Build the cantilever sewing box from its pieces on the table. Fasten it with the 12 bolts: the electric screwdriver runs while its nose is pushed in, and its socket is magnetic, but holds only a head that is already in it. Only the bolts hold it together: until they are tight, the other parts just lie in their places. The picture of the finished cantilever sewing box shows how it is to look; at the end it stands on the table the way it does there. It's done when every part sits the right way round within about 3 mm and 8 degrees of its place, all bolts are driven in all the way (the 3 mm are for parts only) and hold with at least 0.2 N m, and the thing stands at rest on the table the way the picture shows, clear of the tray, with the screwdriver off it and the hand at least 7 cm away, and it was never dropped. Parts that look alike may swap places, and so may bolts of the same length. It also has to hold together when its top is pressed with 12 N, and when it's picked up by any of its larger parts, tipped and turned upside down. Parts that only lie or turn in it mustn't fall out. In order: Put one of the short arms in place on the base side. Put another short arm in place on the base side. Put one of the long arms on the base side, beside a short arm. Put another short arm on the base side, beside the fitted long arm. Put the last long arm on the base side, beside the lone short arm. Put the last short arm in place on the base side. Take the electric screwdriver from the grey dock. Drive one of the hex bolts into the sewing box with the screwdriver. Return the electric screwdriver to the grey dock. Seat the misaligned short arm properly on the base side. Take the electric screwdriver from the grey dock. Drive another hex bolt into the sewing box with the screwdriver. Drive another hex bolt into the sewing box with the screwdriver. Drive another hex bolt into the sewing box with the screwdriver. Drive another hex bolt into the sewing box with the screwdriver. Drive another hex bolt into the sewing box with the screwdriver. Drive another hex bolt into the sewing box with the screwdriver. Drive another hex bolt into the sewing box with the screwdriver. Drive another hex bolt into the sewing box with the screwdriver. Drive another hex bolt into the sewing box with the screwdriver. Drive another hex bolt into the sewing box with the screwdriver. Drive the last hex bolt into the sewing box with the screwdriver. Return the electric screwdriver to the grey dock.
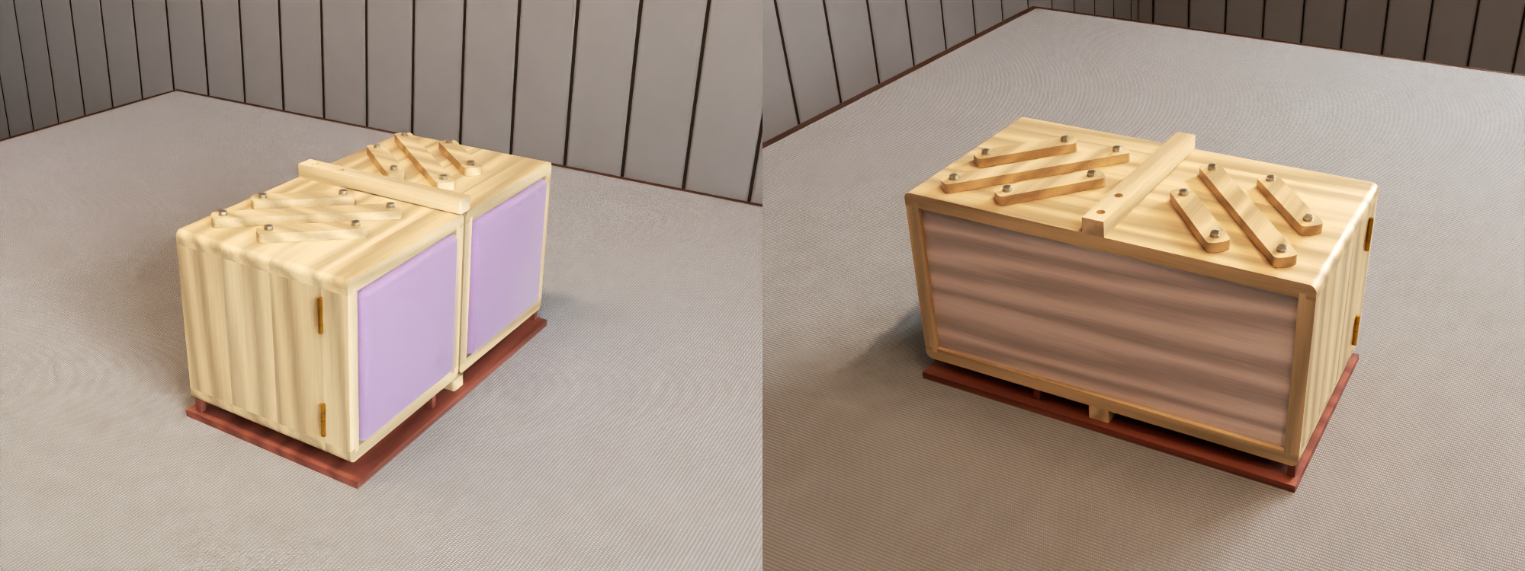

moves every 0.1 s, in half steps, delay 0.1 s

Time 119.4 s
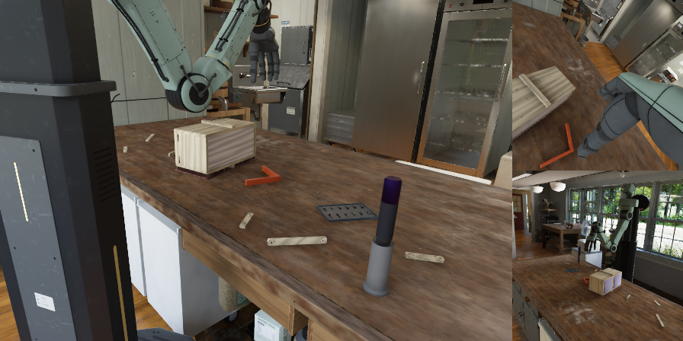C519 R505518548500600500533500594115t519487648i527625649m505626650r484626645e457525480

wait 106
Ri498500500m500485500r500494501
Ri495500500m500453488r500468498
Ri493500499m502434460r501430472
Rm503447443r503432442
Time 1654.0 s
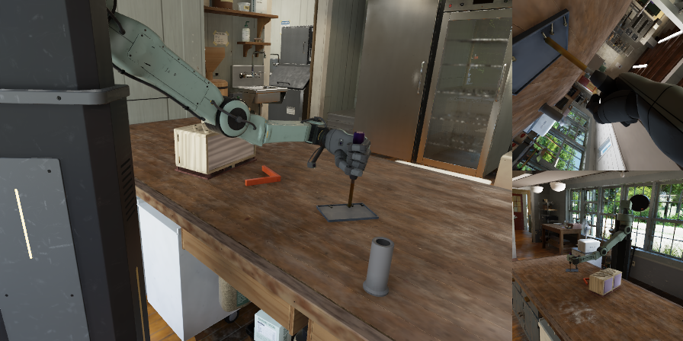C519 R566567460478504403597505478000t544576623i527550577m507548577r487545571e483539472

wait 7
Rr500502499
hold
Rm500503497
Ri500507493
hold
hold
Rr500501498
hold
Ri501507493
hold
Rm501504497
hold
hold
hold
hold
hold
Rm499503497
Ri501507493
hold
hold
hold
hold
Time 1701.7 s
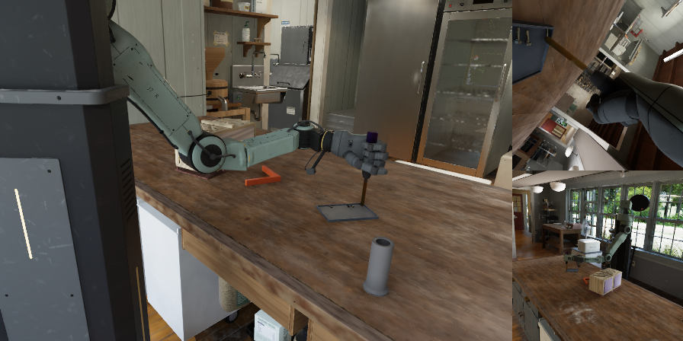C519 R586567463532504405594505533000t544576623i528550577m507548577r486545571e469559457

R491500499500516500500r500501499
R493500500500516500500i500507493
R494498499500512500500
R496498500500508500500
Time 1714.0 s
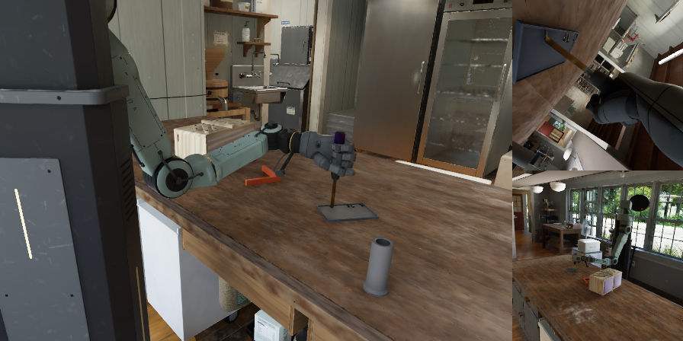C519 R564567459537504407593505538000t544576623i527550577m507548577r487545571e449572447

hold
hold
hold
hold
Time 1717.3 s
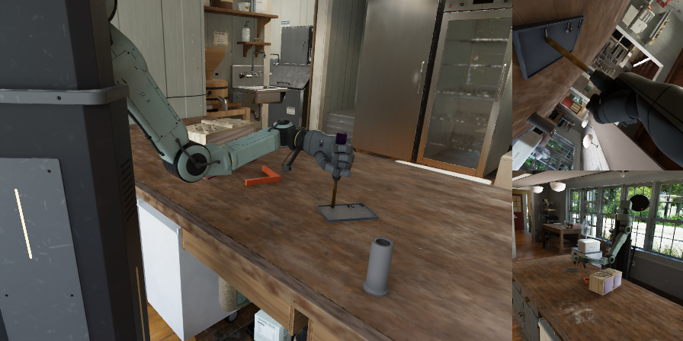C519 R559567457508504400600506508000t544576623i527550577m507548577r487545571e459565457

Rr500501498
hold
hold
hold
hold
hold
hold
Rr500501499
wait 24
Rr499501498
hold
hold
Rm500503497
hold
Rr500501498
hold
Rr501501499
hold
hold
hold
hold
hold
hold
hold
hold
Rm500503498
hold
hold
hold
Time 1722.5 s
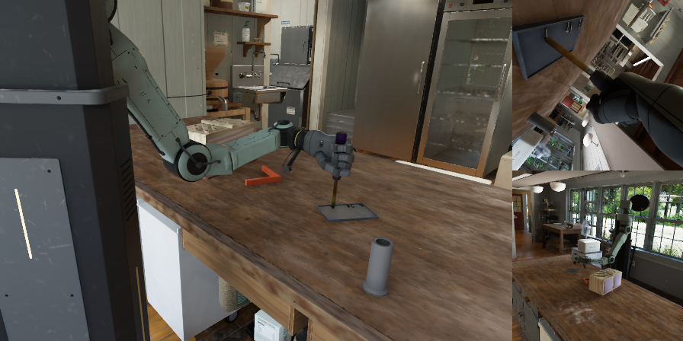C519 R559567457507503400600505508000t544576623i527550577m507548577r487545571e459565457

R500498500r499501498
R500494500
R501488494503502502500
R505482484510506506500
R507484474518510509500
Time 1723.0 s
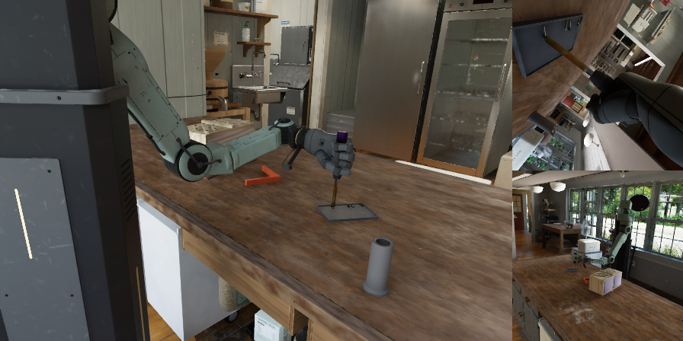C519 R559565456506505400600507506000t544576623i527550577m507548577r486545571e460564457

R508498468526512511500
R508508465528514512500r500501499
R507512466529514514500
R507516466529512514500
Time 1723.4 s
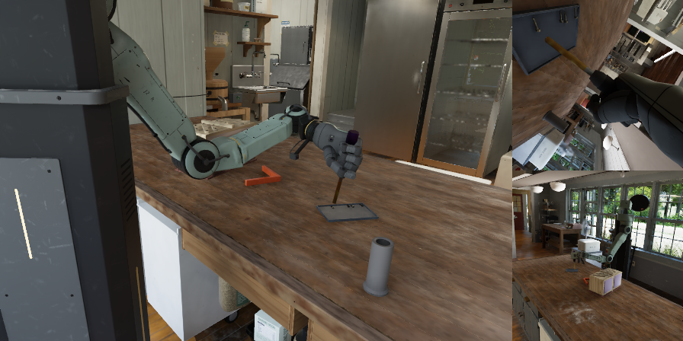C519 R560566449495523403599516499000t544576623i527550577m507548577r486545571e465562456

R504520467529512514500
R502520466530512512500r501501499
R501522468530512512500
R500526469530512512500
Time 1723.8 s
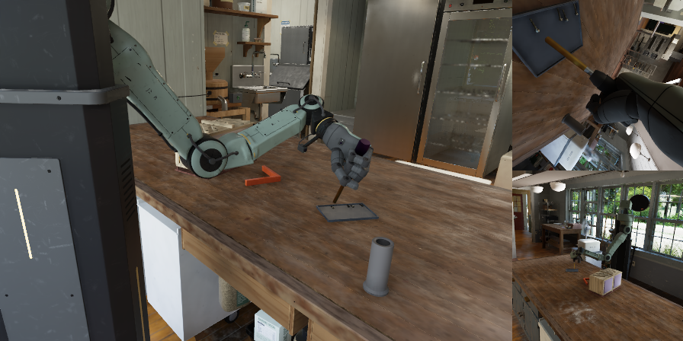C519 R561572442483542411596527494000t544576623i527550577m507548577r487545571e470560452

R499526471530512512500
R499526471531512510500
R498528473531510510500
R497530475531508510500r499501498
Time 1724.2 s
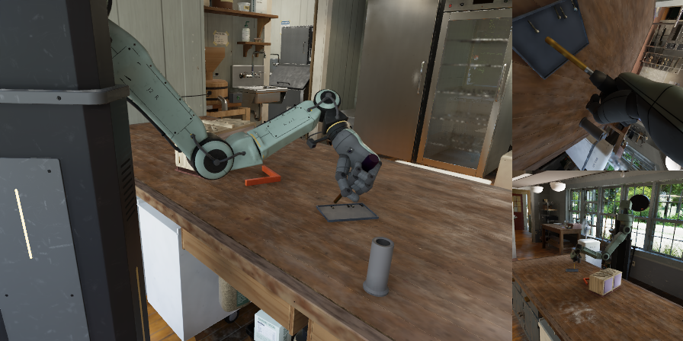C519 R560580436471558424593537493000t544576623i527550577m507548577r487545571e475559447

R498532477531508510500
R497534479532510508500
R496534483532508508500
R494534487531506507500
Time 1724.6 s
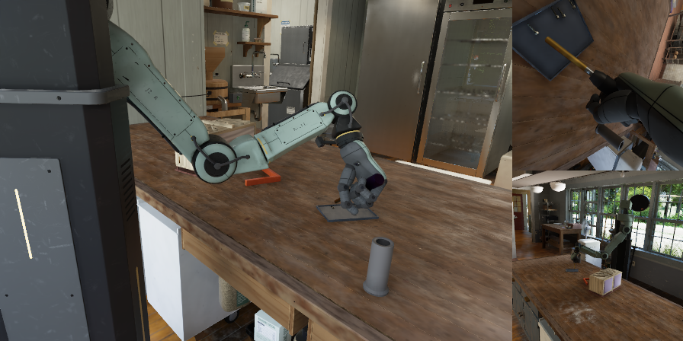C519 R559588431461571442589546496000t544576623i527550577m507548577r486545571e478559440

R495536490525504506500
R497536493515504502500m500503497
R498530499507502500500
R501520503
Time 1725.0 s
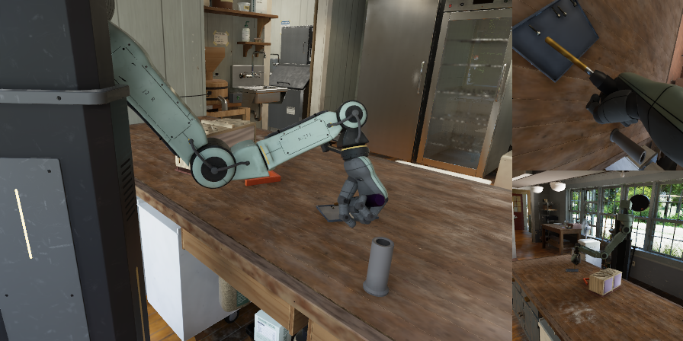C519 R558597430456577454587550500000t544576623i527550577m507548577r486545571e478560435

hold
hold
hold
hold
Rr501501499
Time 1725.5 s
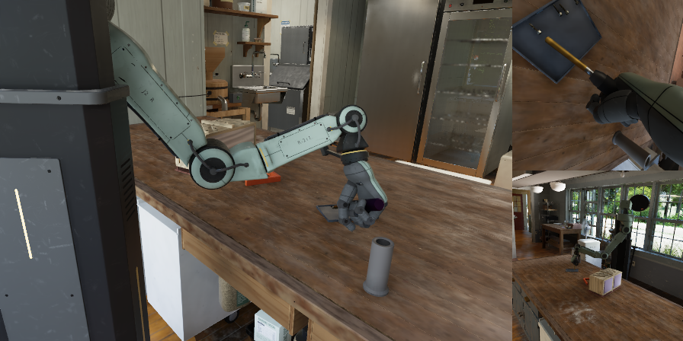C519 R558599430456577454587550501000t544576623i527550577m507548577r487545571e477560435

hold
hold
hold
hold
hold
Rr499501498
hold
hold
hold
Rr500501499
hold
hold
hold
Rm499503498
hold
hold
hold
Ri500506493m500503498
hold
hold
hold
Rm501503498
Ri501507493
hold
Rm500503497
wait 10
Rm499503498
hold
hold
hold
hold
Ri501507494r501501498
hold
Rm500503497
hold
hold
Rm501503498r499501498
hold
hold
hold
Rr500501499
hold
Rm499503497
hold
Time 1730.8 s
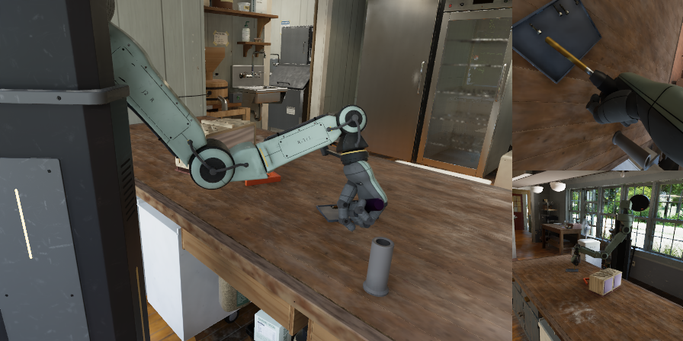C519 R558599430456577454587550501000t544576623i527550577m507548577r487545571e477560435

hold
hold
hold
hold
hold
hold
Rm500503498
hold
hold
Ri501506493
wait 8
R499498502501502503500
R497500505501506510500m501503497
R495502508501508517500
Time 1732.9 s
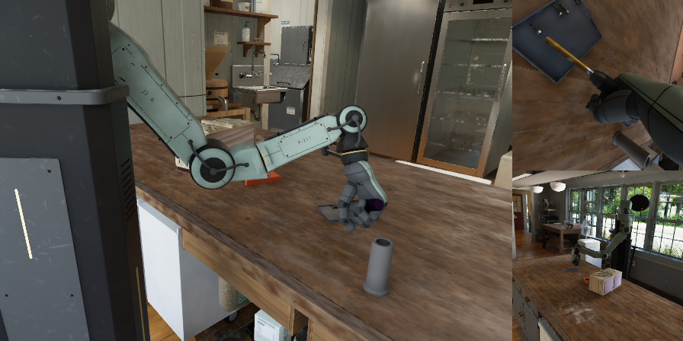C519 R558599431455577454586551500000t544576623i527550577m507548577r487545571e478560435

R494500510500508519500
R495498511500506512500i500507494
R496498510501502506500
R496498510502500501500m499503498
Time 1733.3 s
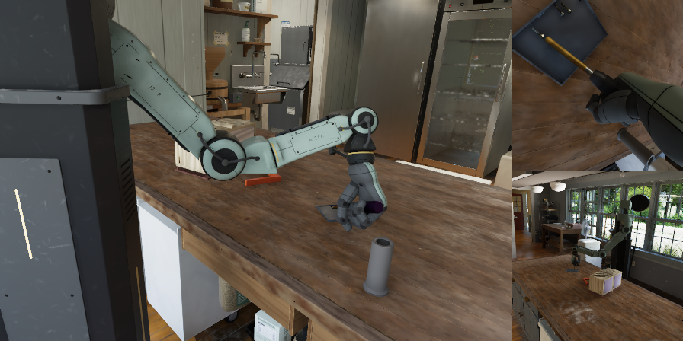C519 R556599433444570456579561495000t544576623i527550577m508548577r487545571e483555437

R497498508
R497498508
R499498506
R501496498
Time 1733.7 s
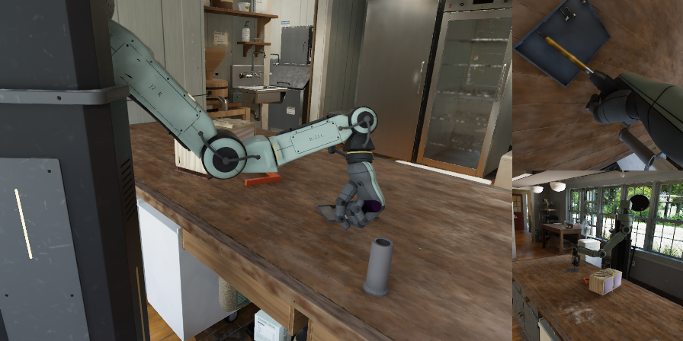C519 R555599435443570457579562495000t544576623i527550577m507548577r487545571e483555437

R503496492
R503498492
R501500494
R500502496
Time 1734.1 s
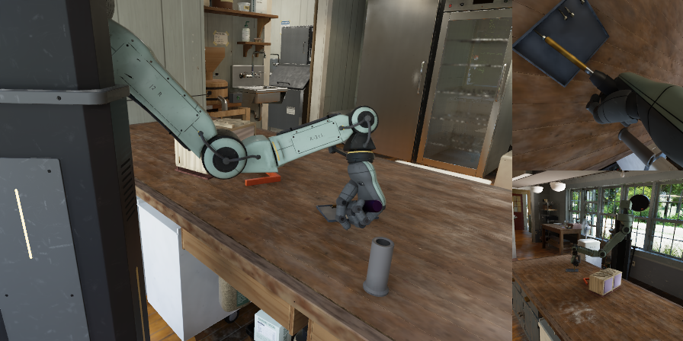C519 R556599434443570457579561495000t544576623i527550577m507548577r487545571e484555437

R501504498
R500504500
hold
hold
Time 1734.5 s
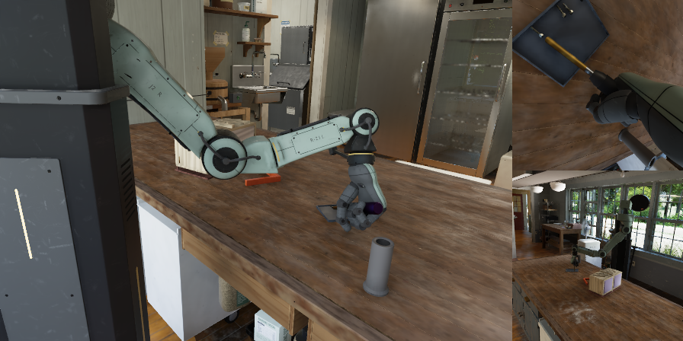C519 R556600433443570457579561495000t544576623i527550577m507548577r487545571e484555437

Ri501507493
hold
hold
hold
hold
Rm501503497
hold
hold
hold
hold
hold
Rm499503497
hold
hold
hold
Rm500503498
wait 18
Ri501507494
R505494503501496498500
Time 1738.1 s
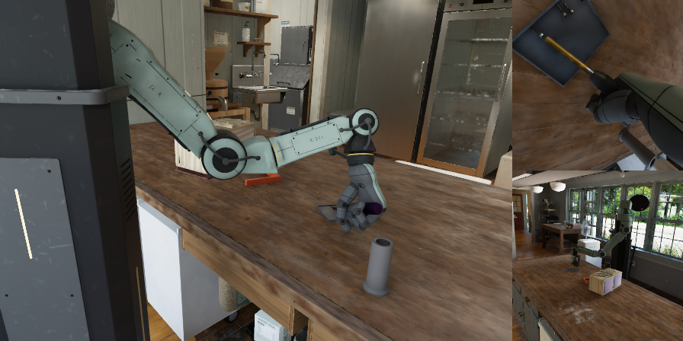C519 R556600433443570457579561495000t544576623i527550577m507548577r487545571e484555437

R508492505498494499500
R506494506498496499500
R500498504501498498500
R498498503
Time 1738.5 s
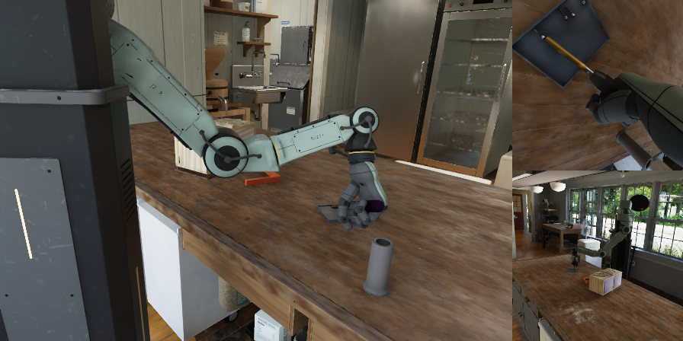C519 R557599434444569454579561497000t544576623i527550577m507548577r487545571e484554438

R501500503
R501500503
R498500503r500501498
R498500503
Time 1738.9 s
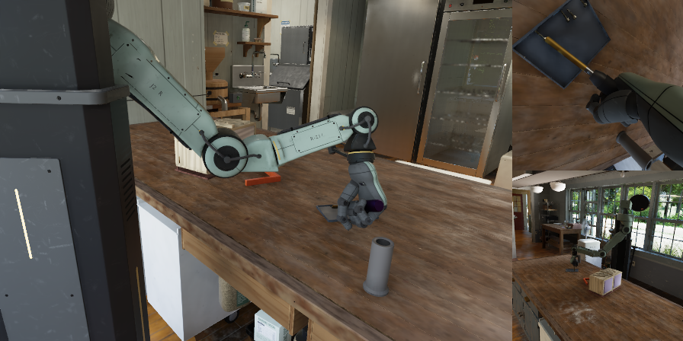C519 R557599435445570454579561498000t544576623i527550577m507548577r487545571e484554438

R498502503
R498504503
hold
R499498497500500500500
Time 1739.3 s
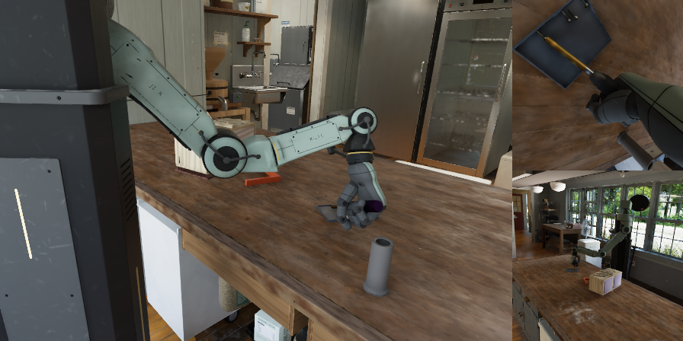C519 R557600435445570455579561498000t544576623i527550577m507548577r487545571e484554438

R501494494499500502500m501503497
R501492494499502506500i501506493
R498494496499504509500
R497494501501504510500
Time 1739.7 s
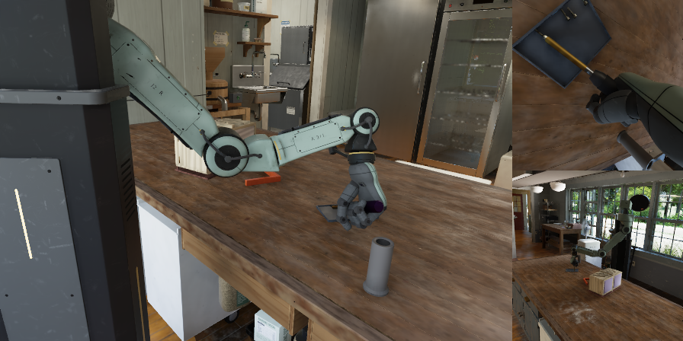C519 R556599434442568455577563497000t544576623i527550577m508548577r487545571e485553438

R498494503499504509500
R497496505499504506500m499503498
R497498505
R498502503r500502499
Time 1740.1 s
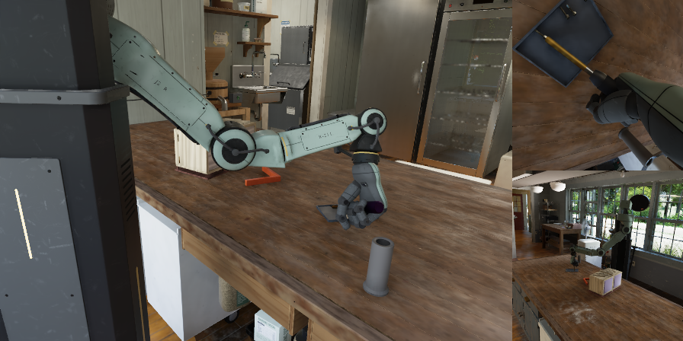C519 R555598435436563456572569494000t544576623i527550577m508548577r487545570e489550438

hold
R499502502
R499502502i500507494
R499498502
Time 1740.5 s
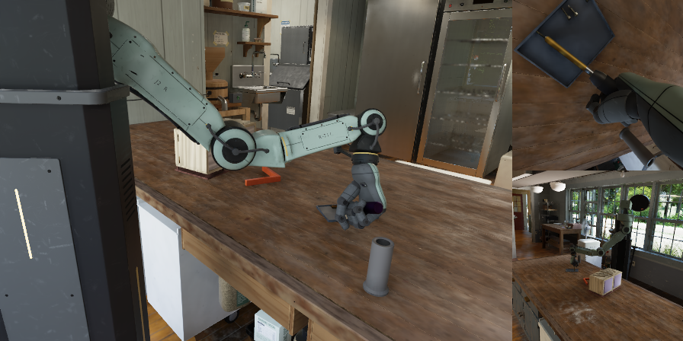C519 R555599435436563456572569494000t544576623i527550577m507548577r487545571e489550439

R500496500501500498500
R501494498
R502492497r499501499
R503490495
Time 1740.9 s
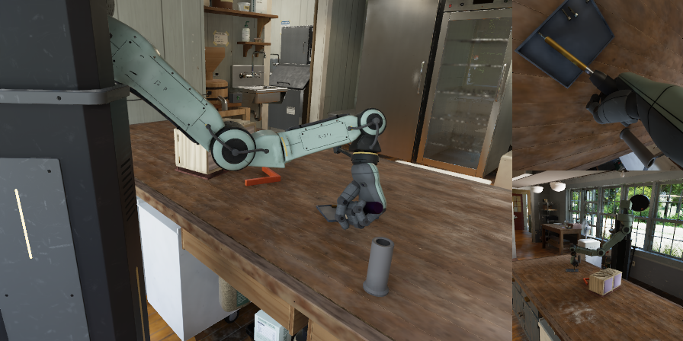C519 R555599435436564457573568494000t544576623i527550577m507548577r487546571e488550438

R503490492
R503490492r500501498
R503490492
R503492492
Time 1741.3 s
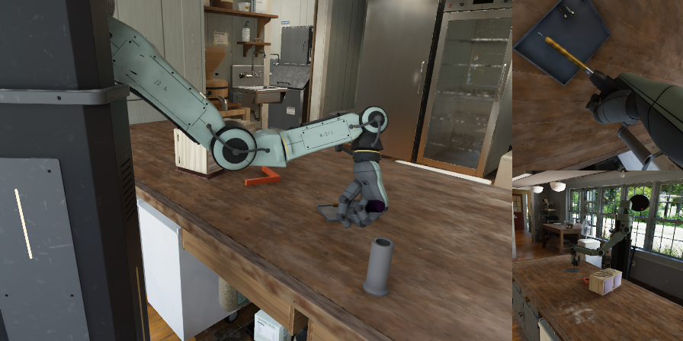C519 R556597434436564457573568494000t544576623i527550577m507548577r486546571e489550438

R501494494
R500494496i501507493
hold
hold
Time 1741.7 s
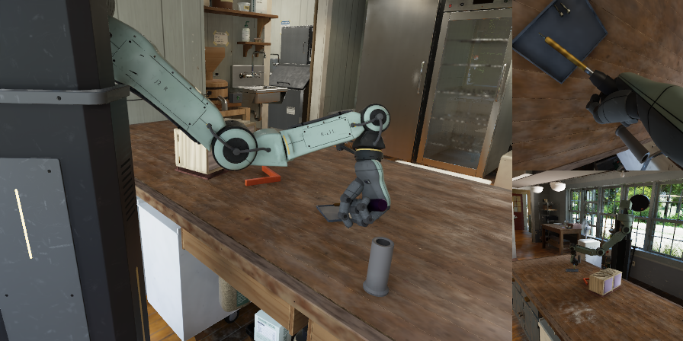C519 R556596432436564457573568494000t544576623i527550577m507548577r486545571e489549437

Rr501500498
hold
hold
Rr500501499
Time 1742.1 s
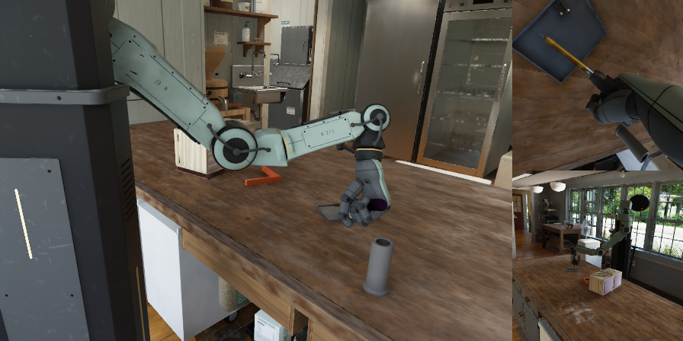C519 R556596432436564457573568494000t544576623i527550577m507548577r487545570e489549437

hold
Rm501503497
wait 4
Rm499504498r499501499
hold
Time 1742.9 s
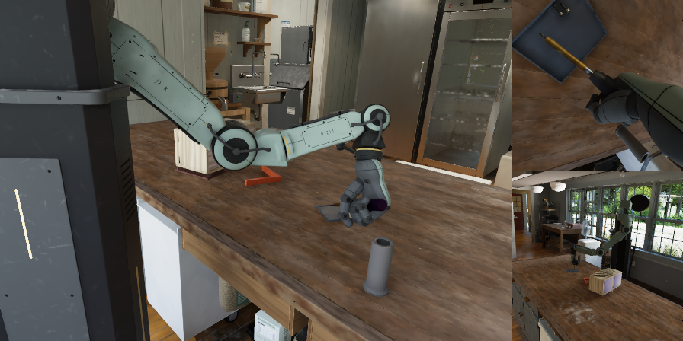C519 R556596432436564457573568494000t544576623i527550577m508548577r487545571e489549437

hold
hold
Rm500503497
hold
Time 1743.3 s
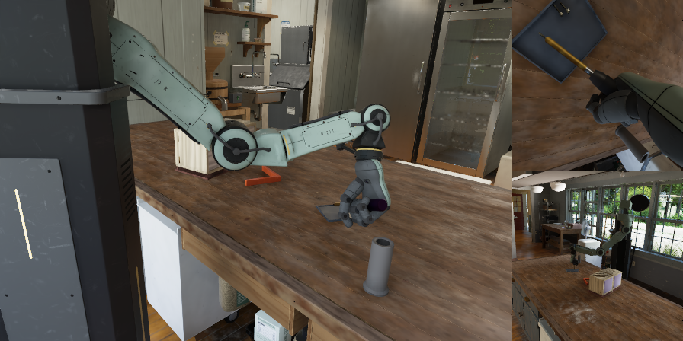C519 R556596432436564457573568494000t544576623i527550577m507549577r486545571e489549437

hold
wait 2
Rr501501498
hold
hold
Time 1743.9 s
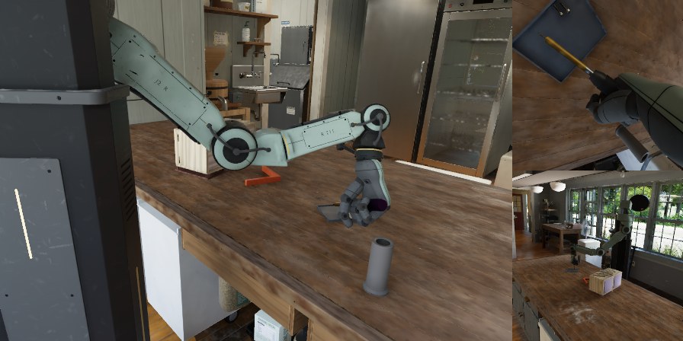C519 R556596432436564457573568494000t544576623i527550577m507548577r487545571e489549437

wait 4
Rr499501499
hold
Ri501507494
hold
hold
hold
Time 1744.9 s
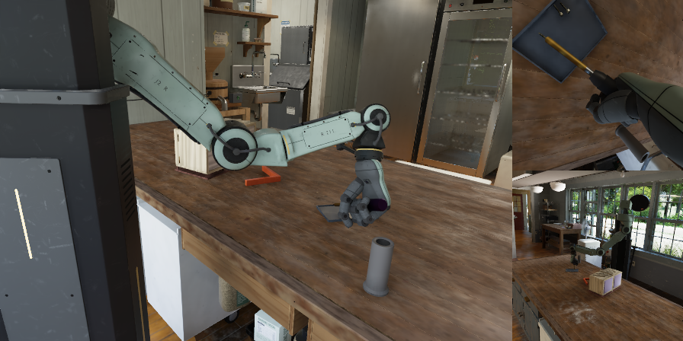C519 R556596432436564457573568494000t544576623i527550577m507548577r486545571e489549437

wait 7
Rr501502498
hold
hold
hold
hold
Rr499501498
hold
hold
R500496504501498498500
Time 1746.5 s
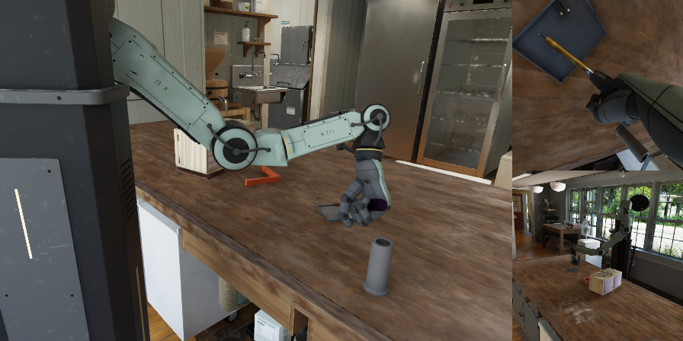C519 R556596432436564457573568494000t544576623i527550577m507548577r487545571e489549437

R497490512500494496500
R496482526500488493500i501506493r500501499
R493472541499480490500
R492462554497474486500
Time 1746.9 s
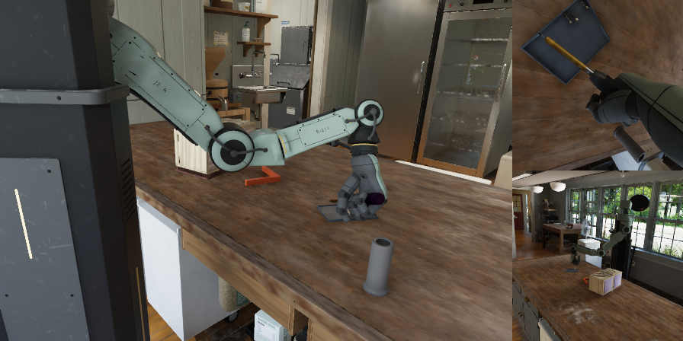C519 R556593436442566452575566499000t544576623i527550577m507548577r487545571e487551439

R491458563498470485500
R491454567498470485500
R493452568498470485500
R492452570498470485500
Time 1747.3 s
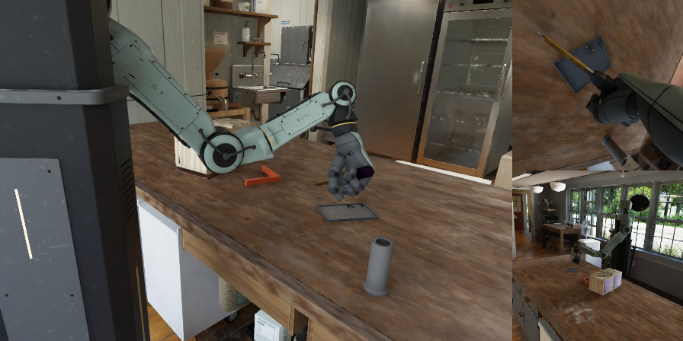C519 R555584450462570439581557515000t544576623i527550577m507548577r487545571e481555446

R492450573498470485500
R491448575497470486500
R487446577497470486500i500507494m501503498
R484444579498470485500
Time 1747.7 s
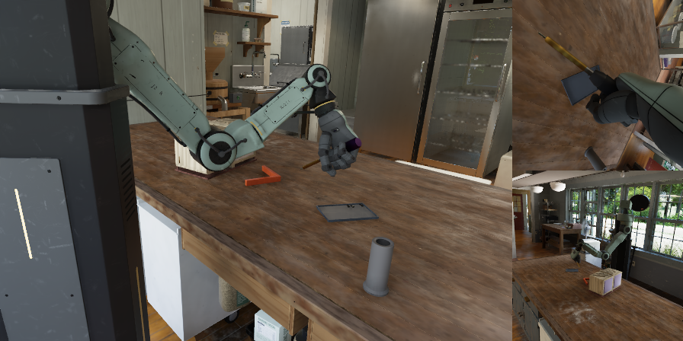C519 R554573466486571431581548533000t544576623i527550577m507548577r487545571e476556454

R482444578499472483500
R482444578498472485500
R481446580498472485500m500503498
R478448581500472486500
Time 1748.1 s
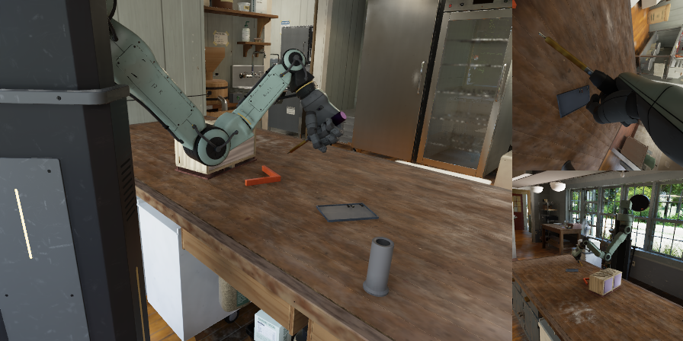C519 R552560484511570429577539551000t544576623i527550577m508548577r487545571e471556462

R475448578500472486500m499503498
R473448577498472485500
R473450577498474485500
R473450577500474486500
